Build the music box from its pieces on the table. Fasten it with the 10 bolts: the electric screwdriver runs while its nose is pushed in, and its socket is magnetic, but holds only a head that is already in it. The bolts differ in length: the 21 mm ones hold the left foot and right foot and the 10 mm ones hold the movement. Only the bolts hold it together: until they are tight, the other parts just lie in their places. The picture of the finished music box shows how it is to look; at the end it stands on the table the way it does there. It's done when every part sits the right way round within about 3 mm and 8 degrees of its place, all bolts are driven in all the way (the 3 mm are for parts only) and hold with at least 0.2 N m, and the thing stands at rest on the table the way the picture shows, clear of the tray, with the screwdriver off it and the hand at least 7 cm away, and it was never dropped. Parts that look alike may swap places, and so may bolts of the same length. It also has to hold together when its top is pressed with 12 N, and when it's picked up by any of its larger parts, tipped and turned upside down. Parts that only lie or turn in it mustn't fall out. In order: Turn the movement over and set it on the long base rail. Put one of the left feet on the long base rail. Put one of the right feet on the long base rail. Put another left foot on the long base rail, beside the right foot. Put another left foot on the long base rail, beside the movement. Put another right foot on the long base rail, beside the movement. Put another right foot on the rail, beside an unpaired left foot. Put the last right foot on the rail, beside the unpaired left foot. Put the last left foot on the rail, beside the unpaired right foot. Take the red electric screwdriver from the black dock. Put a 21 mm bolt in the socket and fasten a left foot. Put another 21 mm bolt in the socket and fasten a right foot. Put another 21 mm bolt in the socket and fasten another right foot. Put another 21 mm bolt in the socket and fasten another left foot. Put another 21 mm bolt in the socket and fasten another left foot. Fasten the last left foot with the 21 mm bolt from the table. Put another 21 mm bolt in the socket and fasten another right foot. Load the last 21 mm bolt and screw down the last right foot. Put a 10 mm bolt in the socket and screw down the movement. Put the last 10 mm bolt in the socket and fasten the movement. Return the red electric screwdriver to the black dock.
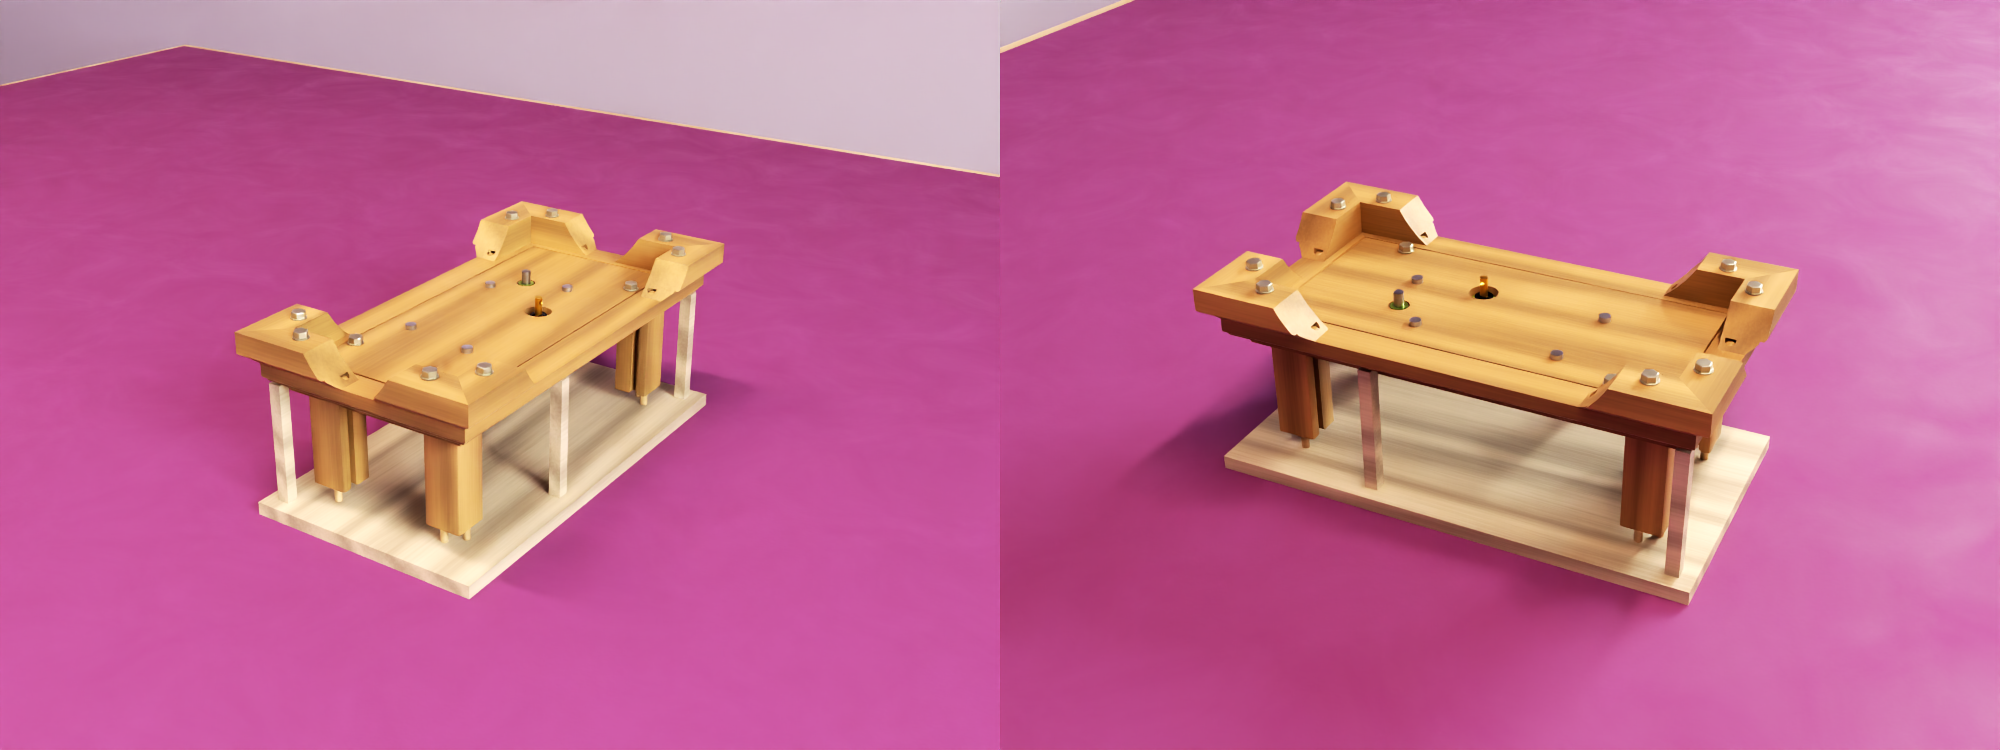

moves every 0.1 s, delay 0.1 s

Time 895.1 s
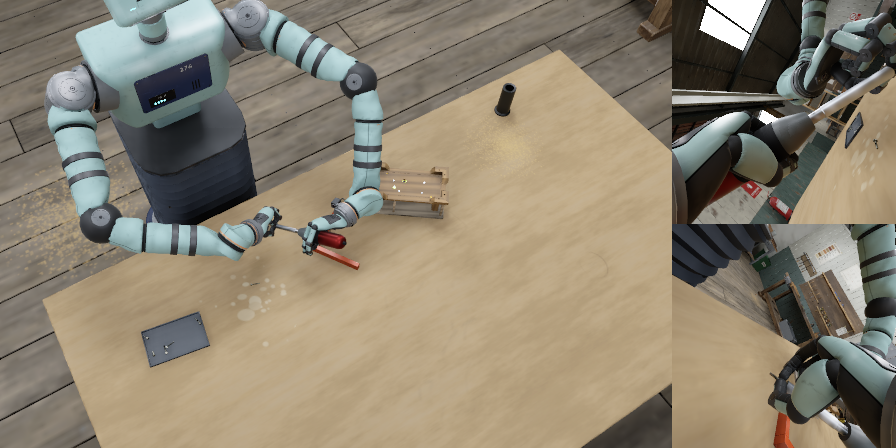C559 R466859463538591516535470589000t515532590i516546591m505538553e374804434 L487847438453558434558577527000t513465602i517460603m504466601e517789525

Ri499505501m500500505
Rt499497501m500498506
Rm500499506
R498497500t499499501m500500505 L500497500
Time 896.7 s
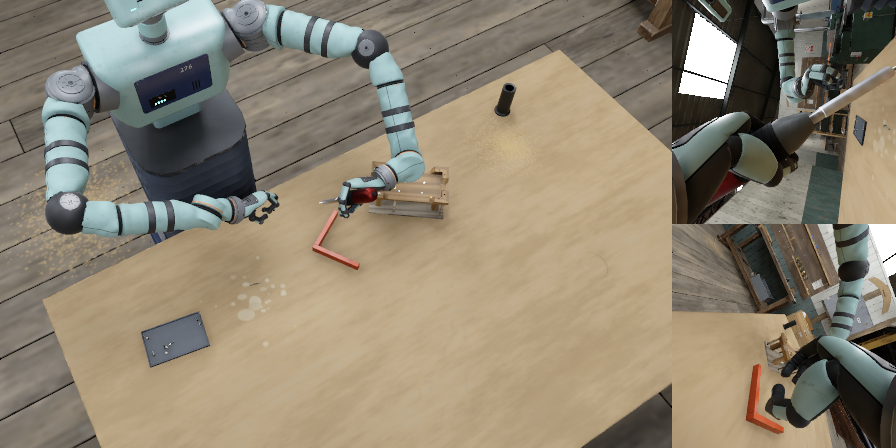C559 R463842461542591500568469567006t515527590i515552592m506537562e366780427 L510824453457550425580560495000t513465602i517460603m504466601e524775540

L516475541490507489500e504484527
L515476541489507489500
L515478541489508489500i498523485
L515480542489508488500
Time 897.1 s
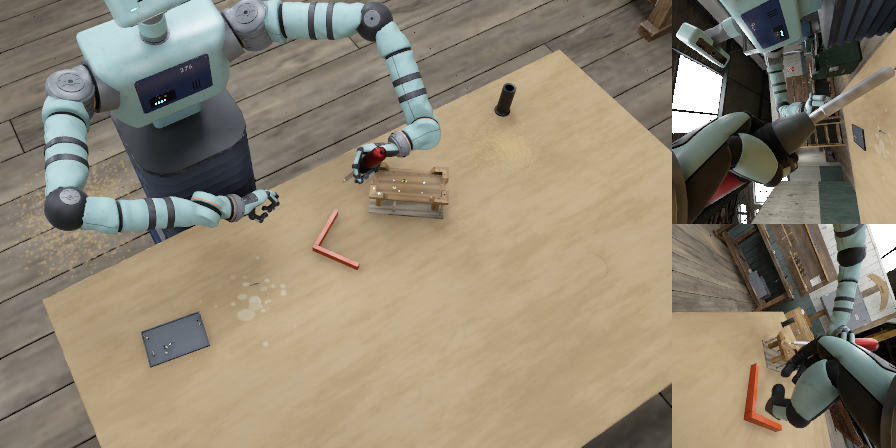C559 R463841462542591500569469566006t515527590i515552592m506537562e366779427 L518814471458544421587544478000t513465602i517460603m504466601e527767554

L514483542489507488500
L512487541489508489500
L510494537489508489500
L508502530490507489500
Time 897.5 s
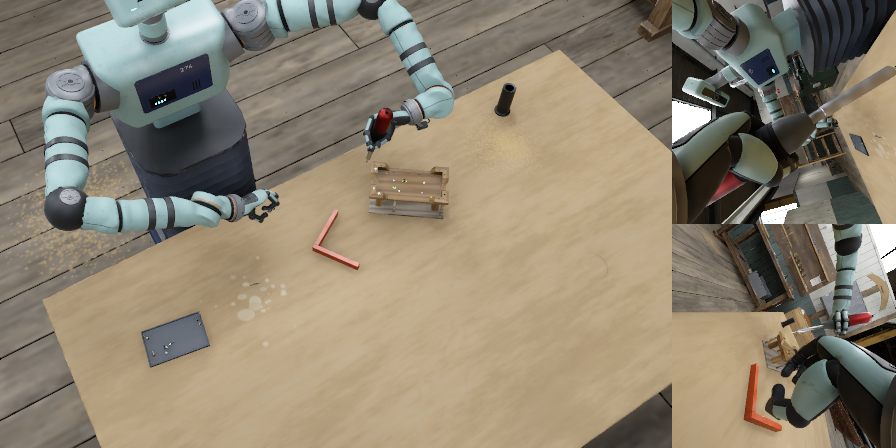C559 R463841462542591500568469566006t515527590i515552592m506537562e366779427 L526807490457537418590523463000t513465602i517460603m504466601e526763568

L504508519492506490500
L501512510494505493500
L500513504
L499512501e502504491
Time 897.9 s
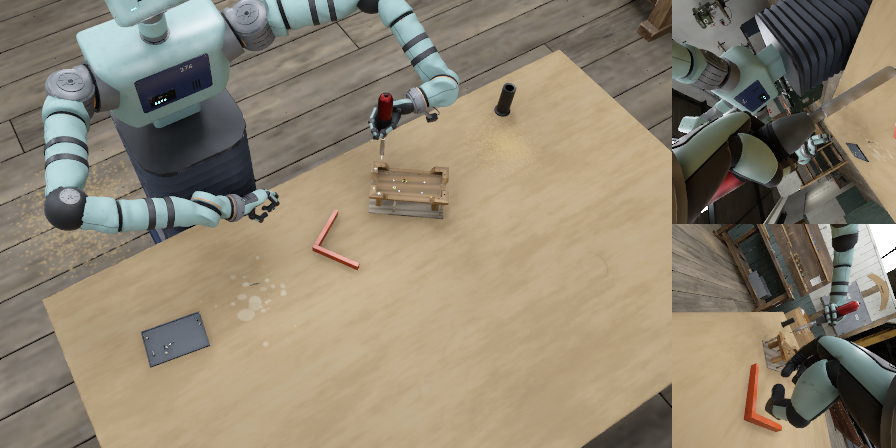C559 R463841462542591500569469566006t515527590i515552592m506537562e366779427 L528810499454532417588505453000t513465602i517460603m504466601e526764572

hold
R498498501 L498499501
hold
hold
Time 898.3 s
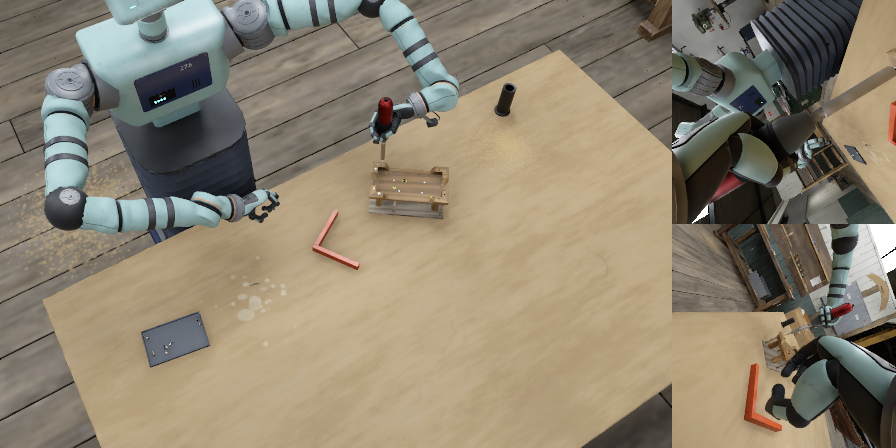C559 R463841462542591500568469566006t515527590i515552592m506537562e366779427 L529814499454531417588505453000t513465602i517460603m504466601e526765570

hold
hold
hold
hold
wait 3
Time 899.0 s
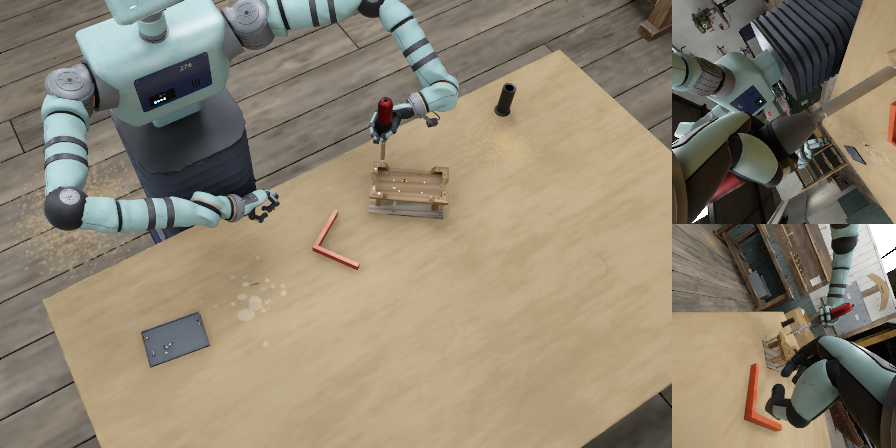C559 R463841461542591500569469566006t515527590i515552592m506537562e366779427 L529814499454532417588505453000t513465602i517460603m504466601e526765570

hold
hold
hold
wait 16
Lt505480491
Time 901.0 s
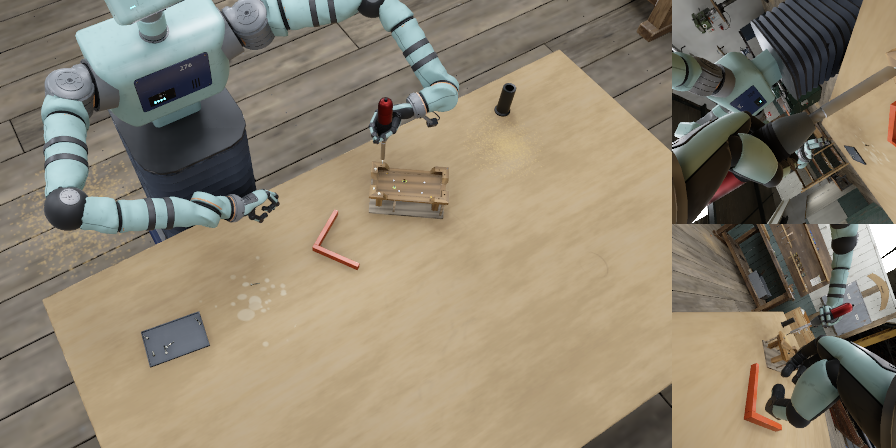C559 R463841461542591500569469566006t515527590i515552592m506537562e366779427 L529814499454532417588505453000t513465602i517460603m504466601e526765570

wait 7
Li498523484
hold
L498498500t506480491
L497499499i498522485
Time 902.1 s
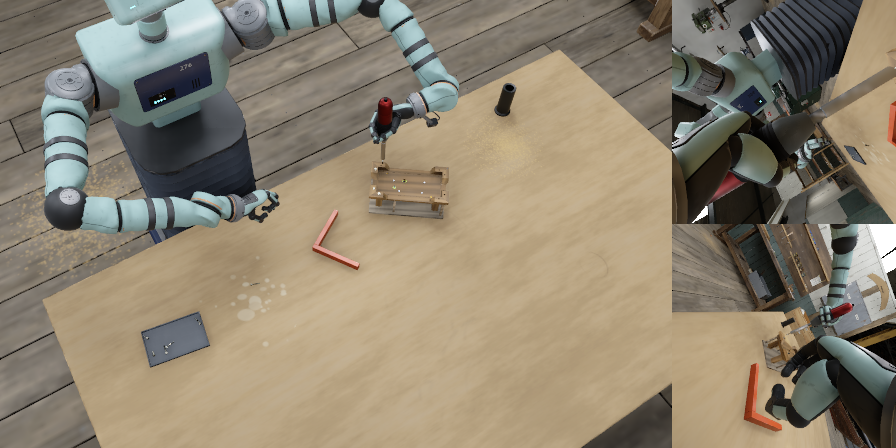C559 R463841461542591500569469566006t515527590i515552592m506537562e366779427 L529814499454532417588505453000t512465602i517461603m504466601e526765570

hold
L497498499
hold
L498498500
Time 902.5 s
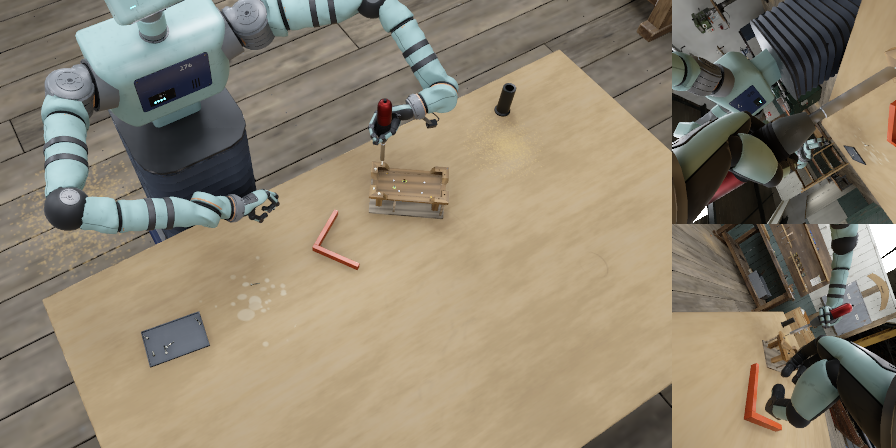C559 R463841461542591500569469566006t515527590i515552592m506537562e366779427 L528815498454532417588505453000t512465602i517461603m504466601e526766570

hold
hold
hold
hold
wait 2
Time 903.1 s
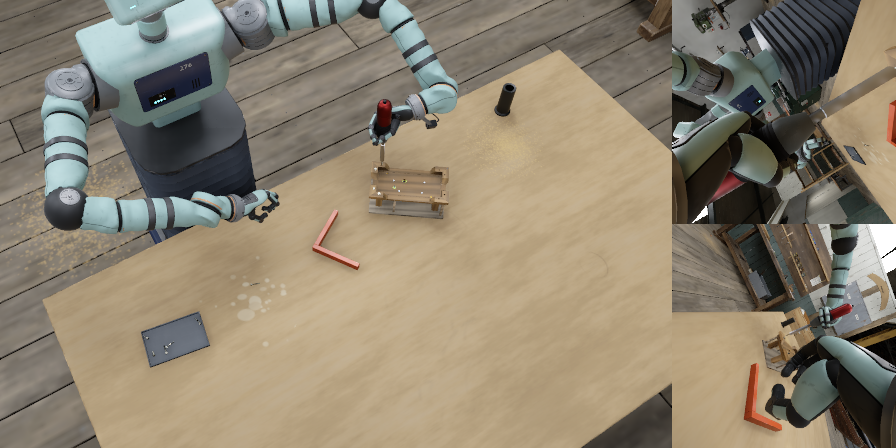C559 R463841461542591500569469566006t515527590i515552592m506537562e366779427 L528815498454532417588505453000t512465602i517461603m504466601e526766570

hold
hold
hold
hold
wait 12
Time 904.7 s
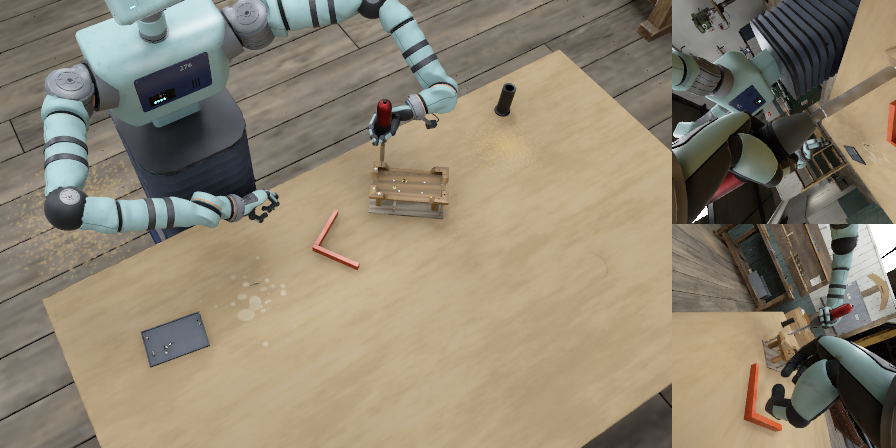C559 R463841461542591500569469566006t515527590i515552592m506537562e366779427 L528815498454532417588505453000t512465602i517461603m504466601e526766570

hold
hold
hold
hold
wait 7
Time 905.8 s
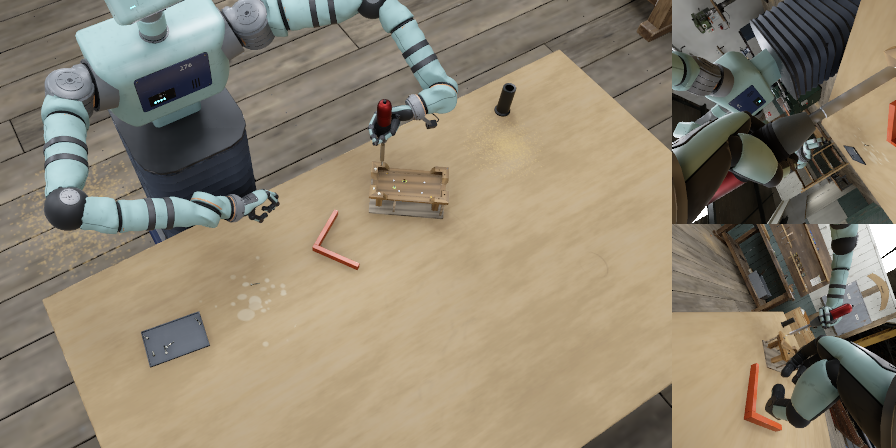C559 R463841461542591500569469566006t515527590i515552592m506537562e366779427 L528815498454532417588505453000t512465602i517461603m504466601e526766570

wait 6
L497497501
hold
L497497502
hold
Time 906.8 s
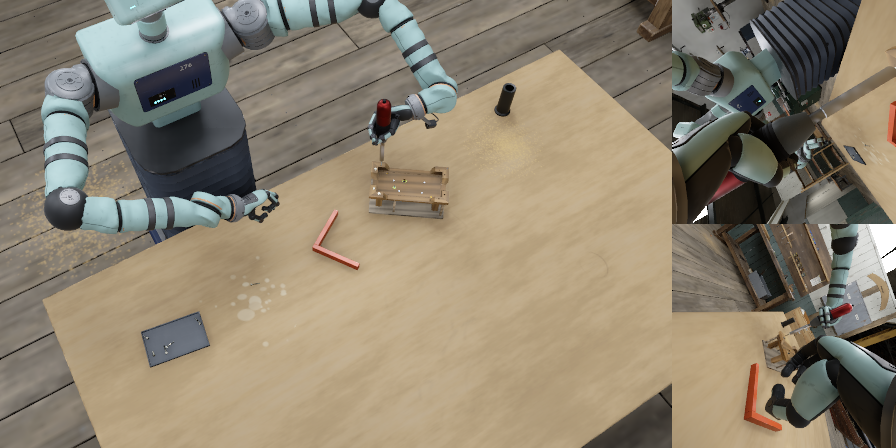C559 R463841461542591500569469566006t515527590i515552592m506537562e366779427 L528815498454532417588505453000t512465602i517461603m504466601e526765570

hold
hold
hold
hold
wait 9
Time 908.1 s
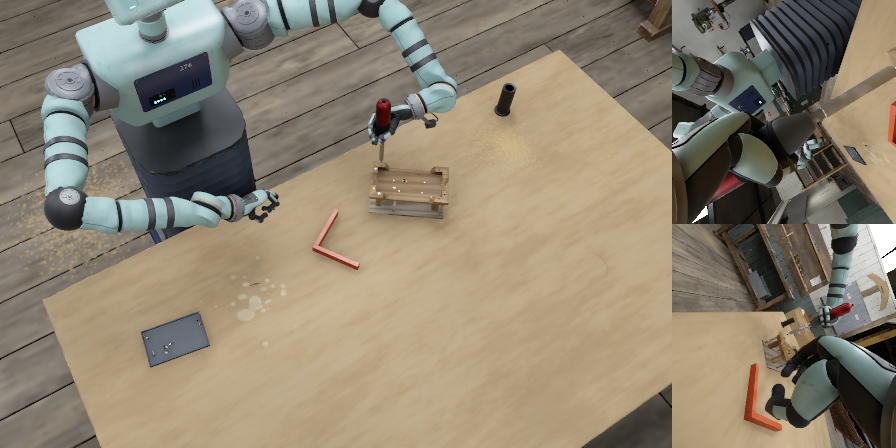C559 R463841461542591500569469566006t515527590i515552592m506537562e366779427 L528815498454532417588505453000t512465602i517461603m504466601e526765571

hold
hold
hold
hold
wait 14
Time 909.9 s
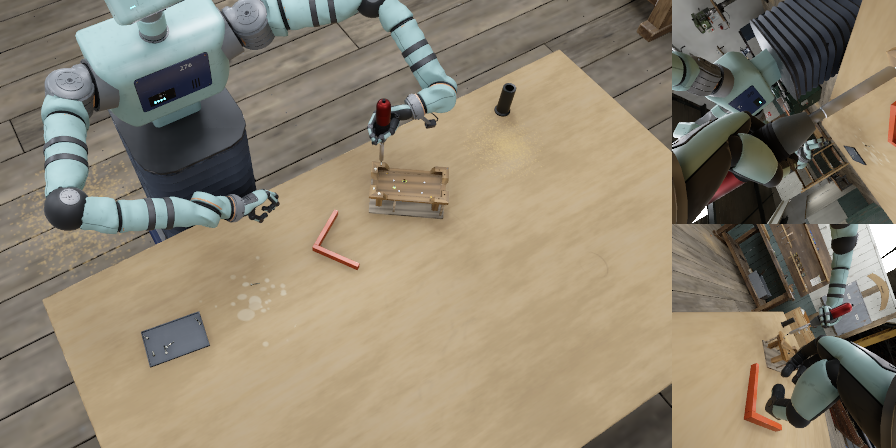C559 R463841461542591500569469566006t515527590i515552592m506537562e366779427 L528815498454532417588505453000t512465602i517461603m504466601e526765571

Lt507480491
hold
hold
hold
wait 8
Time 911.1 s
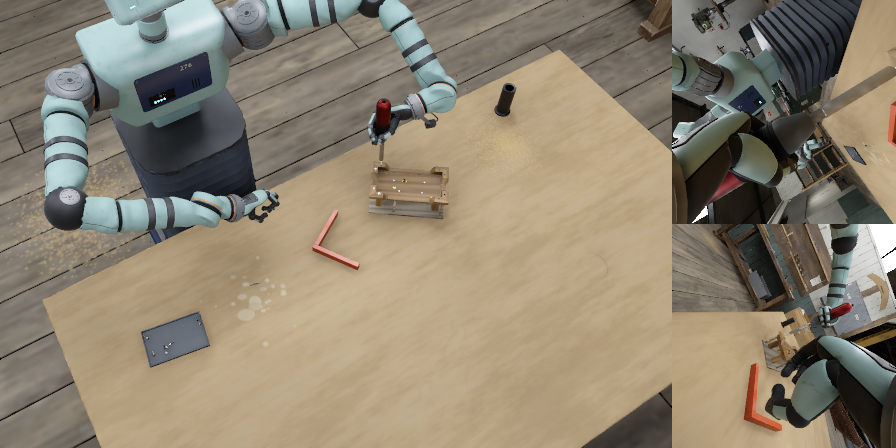C559 R463841461542591500569469566006t515527590i515552592m506537562e366779427 L528815498454532417588505453000t512465602i517461603m504466601e526765571

hold
L499498500
L499499500
L498499500
L498499500
hold
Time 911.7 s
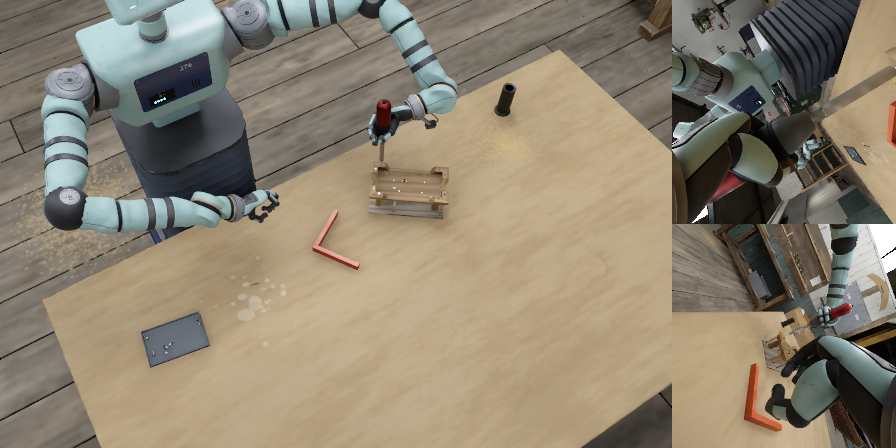C559 R463841461542591500569469566006t515527590i515552592m506537562e366779427 L528815498454532417588505453000t512465602i517461603m504466601e526766570

L499499501
L499499501
L498497501
hold
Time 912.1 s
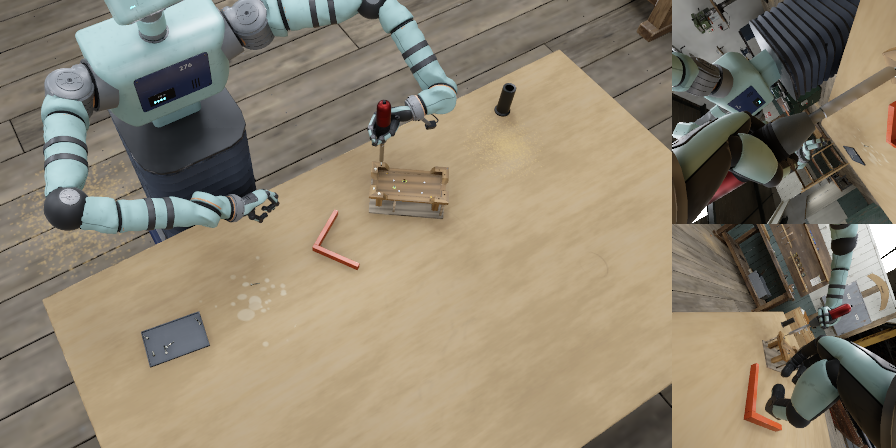C559 R463841461542591500569469566006t515527590i515552592m506537562e366779427 L528816498454532417588505453000t512465602i517461603m504466601e526766570

hold
hold
hold
hold
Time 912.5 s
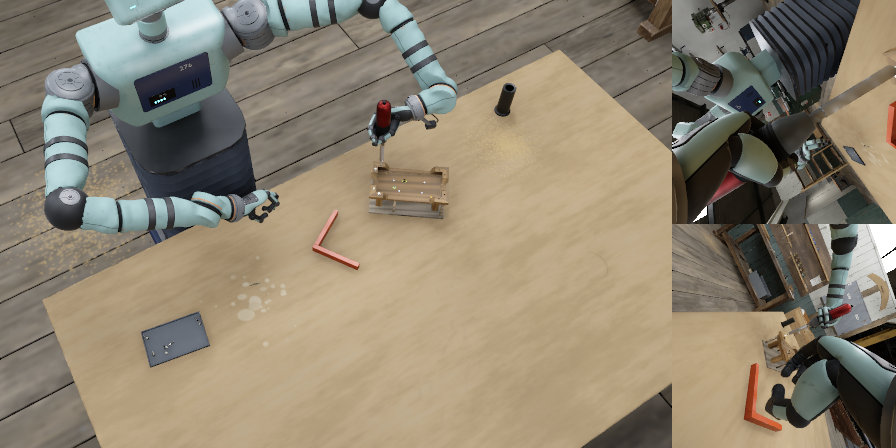C559 R464841461542591500569469566006t515527590i515552592m506537562e366779427 L528816498454532417588505453000t512465602i517461603m504466601e526766570

hold
L499496500
L499494501
hold
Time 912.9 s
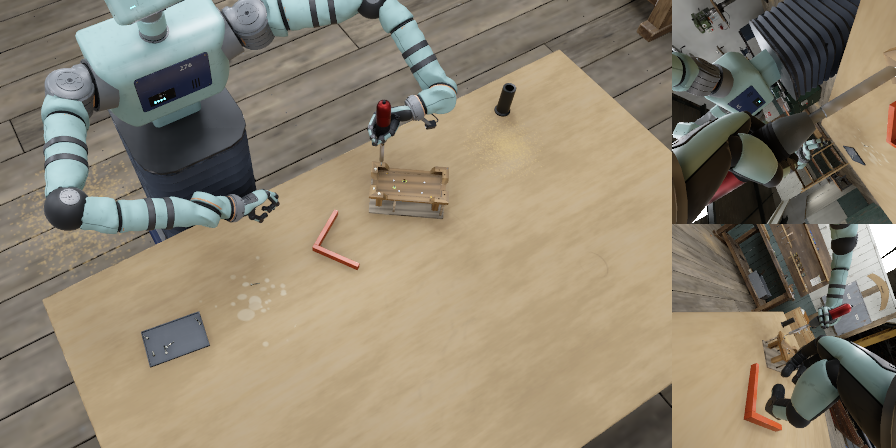C559 R463841461542591500569469566006t515527590i515552592m506537562e366779427 L528816498454532417588505453000t512465602i517461603m504466601e526766570

L498496501
hold
hold
hold
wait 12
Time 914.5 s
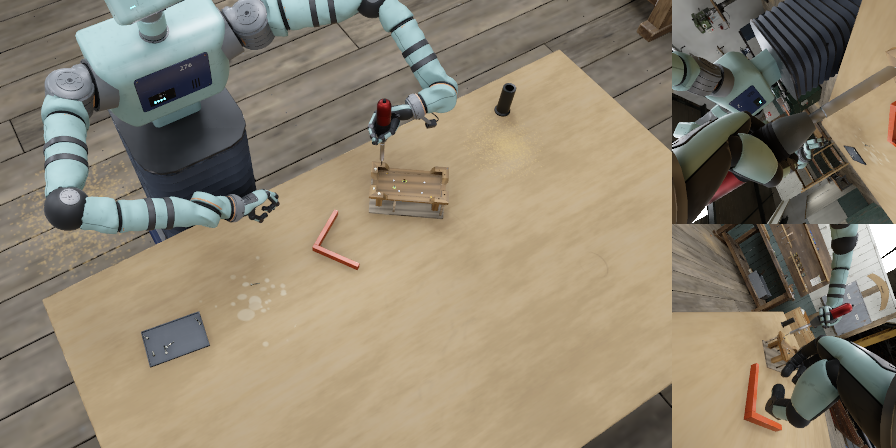C559 R463841461542591500569469566006t515527590i515552592m506537562e366779427 L528815498454532417588505453000t512465602i517461603m504466601e526765570

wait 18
Lt507479490
hold
hold
hold
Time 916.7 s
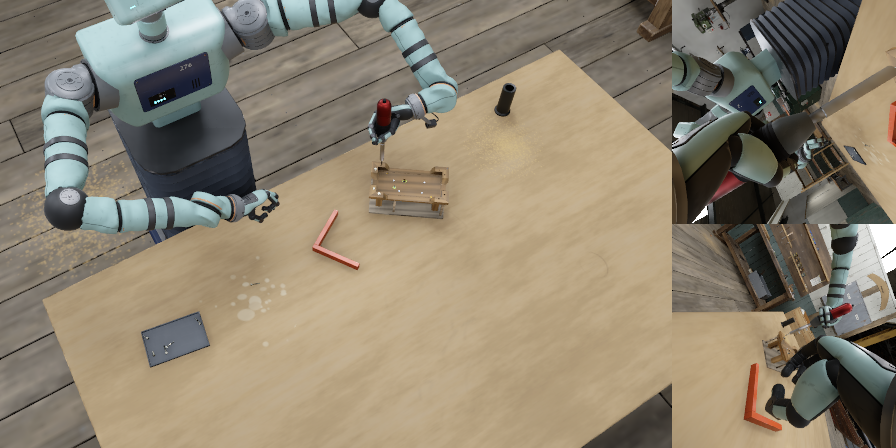C559 R463841461542591500569469566006t515527590i515552592m506537562e366779427 L528815498454532417588505453000t512465602i517461603m504466601e526765570

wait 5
L497498500
L497499500
L498499501
L498499501
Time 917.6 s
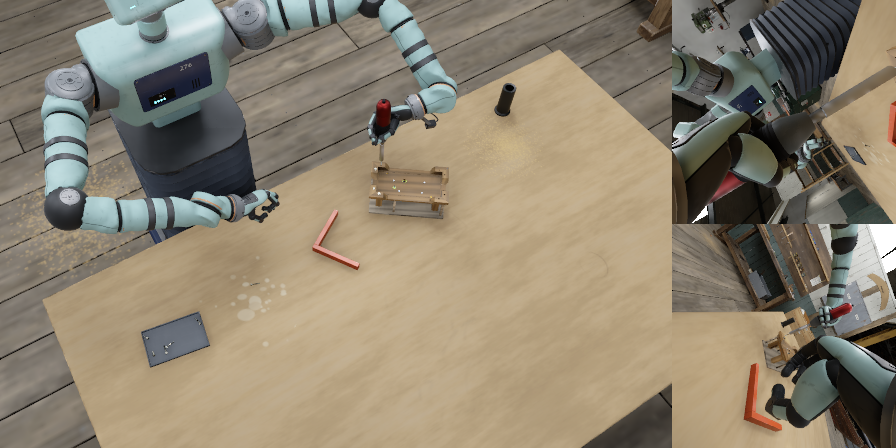C559 R463841461542591500569469566006t515527590i515552592m506537562e366779427 L528815498454532417588505453000t512465602i517461603m504466601e526766570

L498499501
L498499501
L498499501
L498499500
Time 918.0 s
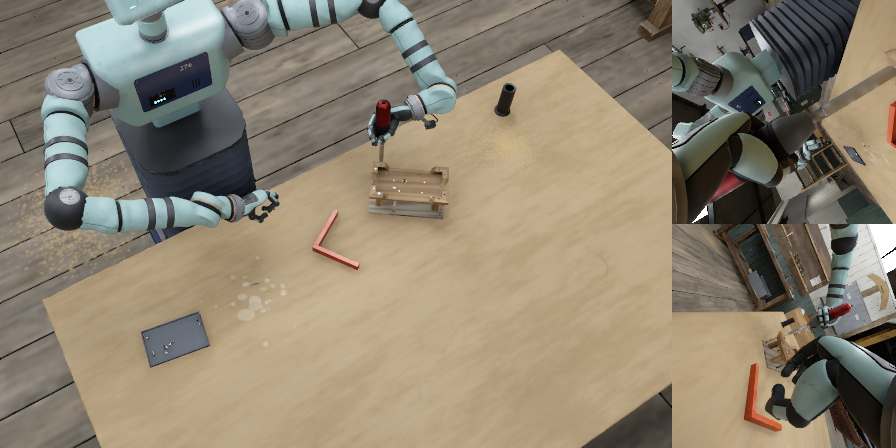C559 R463841461542591500569469566006t515527590i515552592m506537562e366779427 L528816498454532417588505453000t512465602i517461603m504466601e526766570

L498499500
L498500501
L498501501
L499501500
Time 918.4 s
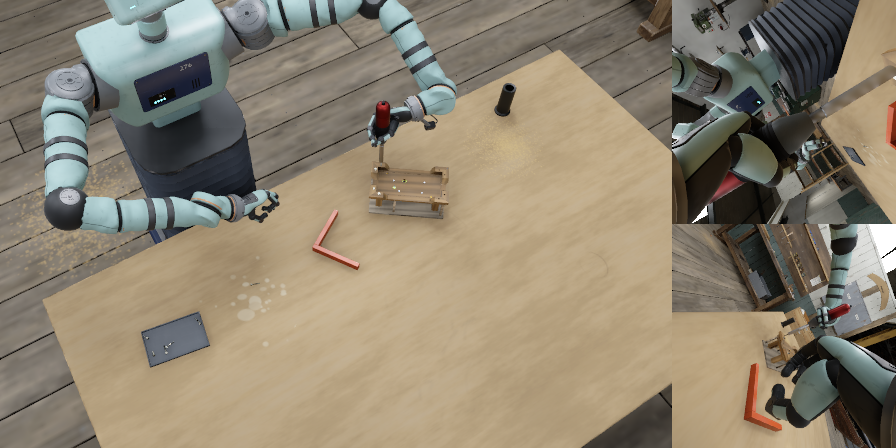C559 R463841461542591500569469566006t515527590i515552592m506537562e366779427 L527817498454532417588505453000t512465602i517461603m504466601e526766570

L499501500
L498500501
L498500501
hold
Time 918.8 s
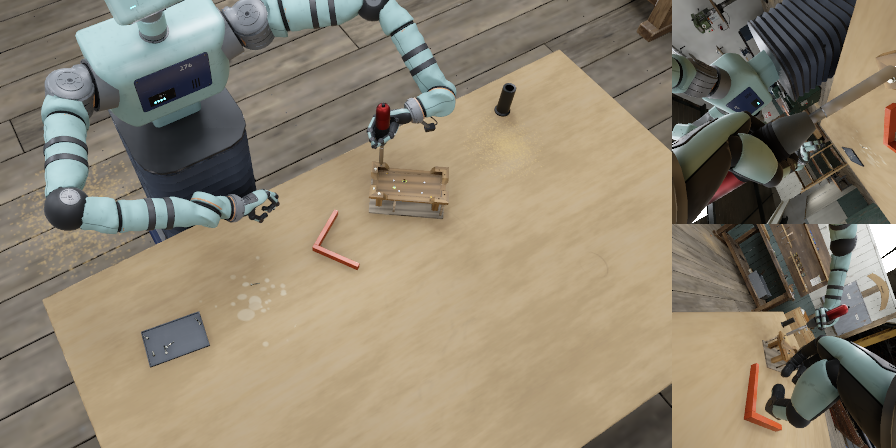C559 R463841461542591500569469566006t515527590i515552592m506537562e366779427 L528818498454532417588505453000t512465602i517461603m504466601e526767569

L498499500
L498499500
L498499501
L498499501
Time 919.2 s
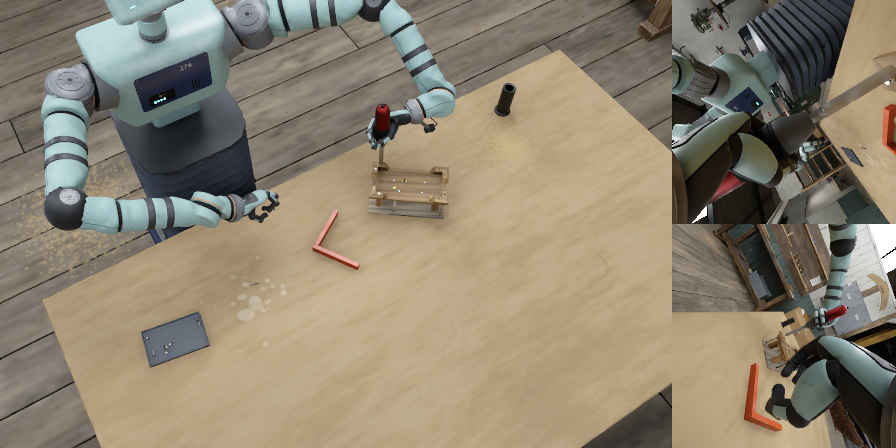C559 R463841461542591500569469566006t515527590i515552592m506537562e366779427 L528819498454532417588505453000t512465602i517461603m504466601e527767569

L499499501i498521486
L498497501
L498497500
hold
hold
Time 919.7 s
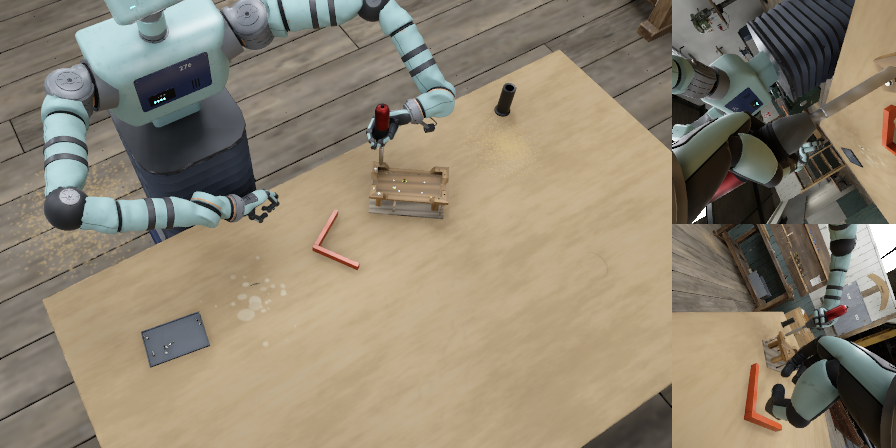C559 R463841461542591500569469566006t515527590i515552592m506537562e366779427 L527819498454532417588505453000t512465602i517461603m504466601e527767569

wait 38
L499499501
L499500501
L498501501
L498502500
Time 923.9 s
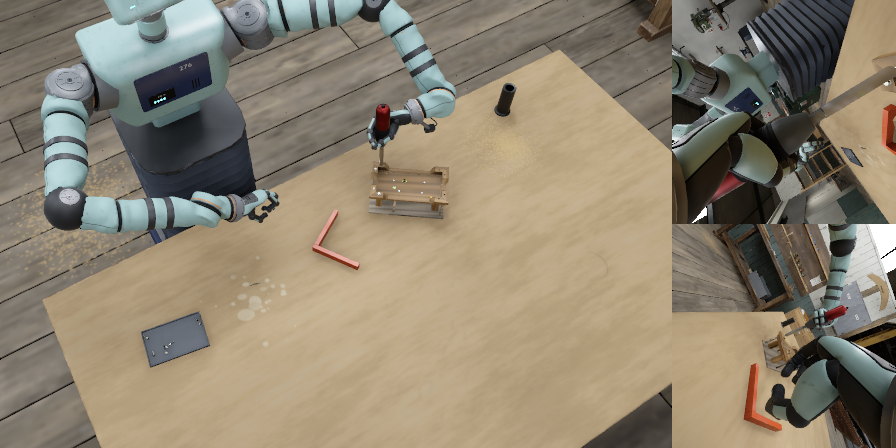C559 R463841462542591500569469566006t515527590i515552592m506537562e366779427 L528819498454532417588505453000t512465602i517461603m504466601e527768569

hold
hold
hold
L498500501
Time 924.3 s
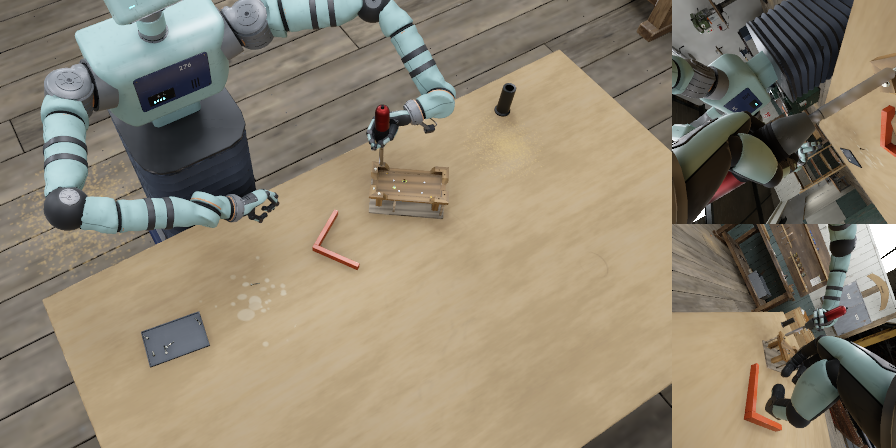C559 R463841462542591500569469566006t515527590i515552592m506537562e366779427 L527820498454532417588505453000t512465602i517461603m504466601e527768569

hold
hold
hold
L498500500
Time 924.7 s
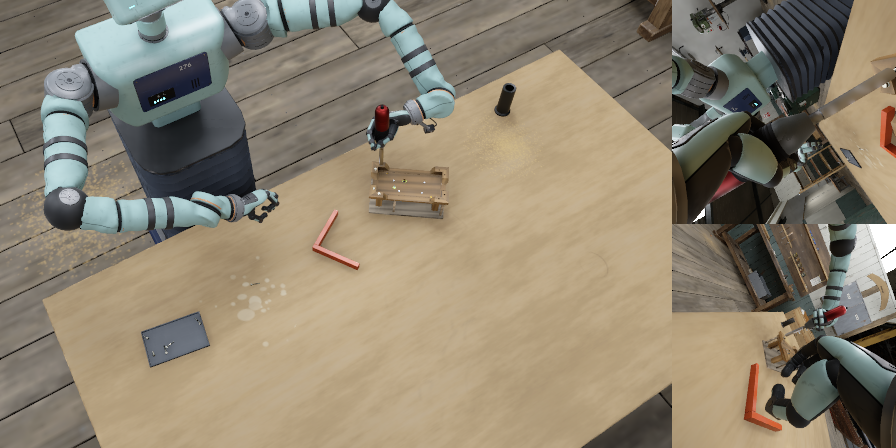C559 R463841462542591500569469566006t515527590i515552592m506537562e366779427 L527820498454533417588505453000t512465602i517461603m504466601e527768569

hold
hold
hold
L498501500
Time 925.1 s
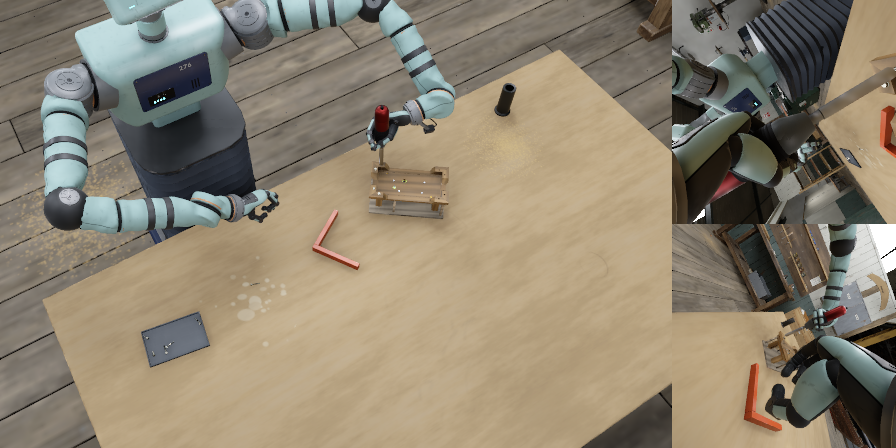C559 R463841462542591500569469566006t515527590i515552592m506537562e366779427 L527820498454533417588504453000t512465602i517461603m504466601e527768569

hold
L499500501
hold
hold
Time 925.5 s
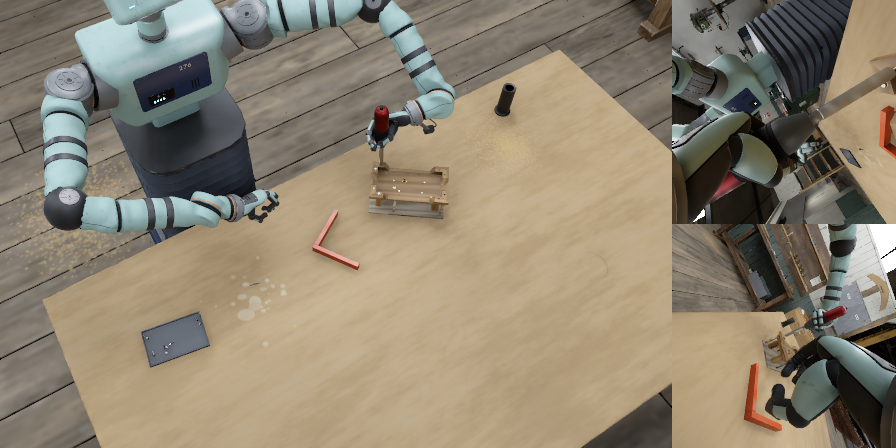C559 R463841462542591500569469566006t515527590i515552592m506537562e366779427 L527821498454533417588504453000t512465602i517461603m504466601e527768569

hold
hold
hold
hold
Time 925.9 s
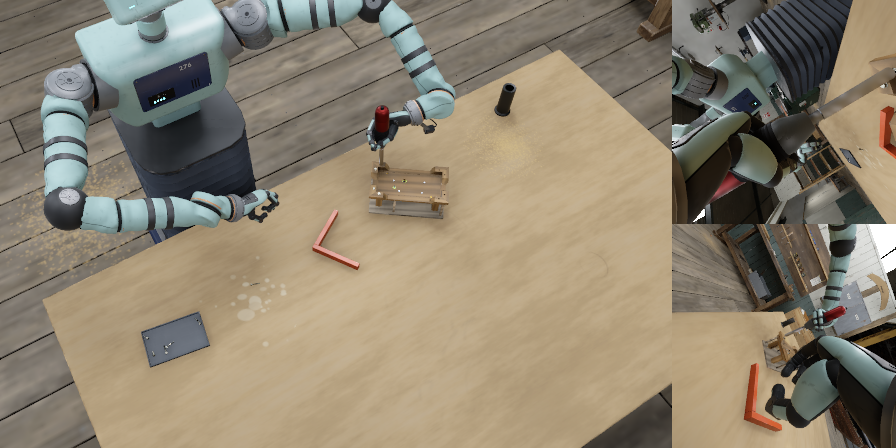C559 R463841462542591500569469566006t515527590i515552592m506537562e366779427 L527821498454533417588505453000t512465602i517461603m504466601e527768569

hold
hold
hold
hold
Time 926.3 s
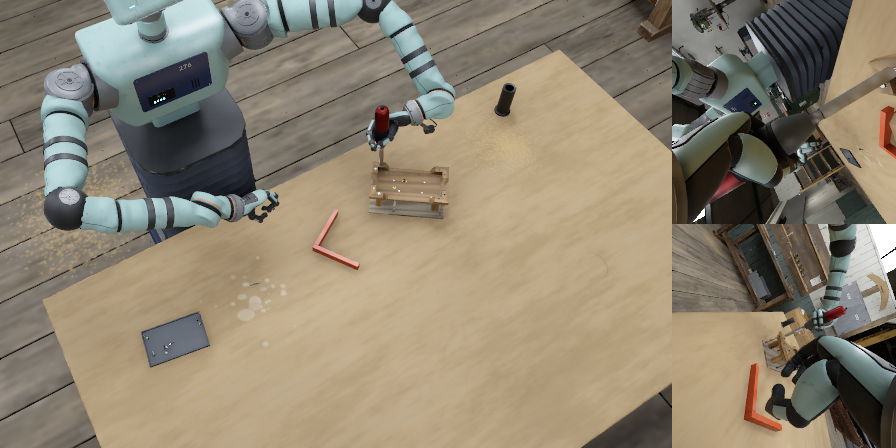C559 R463841462542591500569469566006t515527590i515552592m506537562e366779427 L527821498454533417588505453000t512465602i517461603m504466601e527768569

hold
R498499499
R493501492500500501500 L498500501
R487504484500500502500
